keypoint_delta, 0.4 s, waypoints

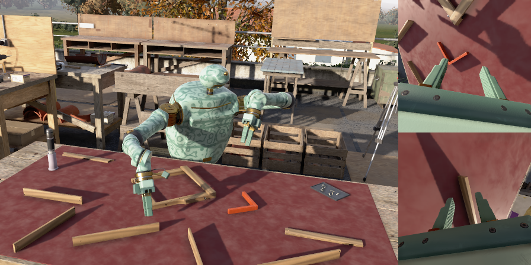R -167 761 1234, 17 87 -46, 31 -50 -81, 41. L 233 604 1612, -24 87 -43, 42 50 76, 62. Base. Camera 826, 1 33 94, 100 -3 0

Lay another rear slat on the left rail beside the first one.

R508536482501500499501499499 L500500500 B500500500
